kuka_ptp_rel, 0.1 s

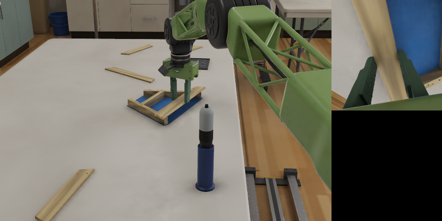R joints 18 73 39 0 68 45, 1126 -341 794, 1 0 -100, 89 46 0, 38. Torso joints 619. Base. Camera -75 478 1381, 78 -49 -39, -54 -84 -2

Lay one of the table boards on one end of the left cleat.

PTP_REL {A1 0.00, A2 0.03, A3 0.03, A4 0.00, A5 -0.06, A6 0.00}
GRIP(32.3)
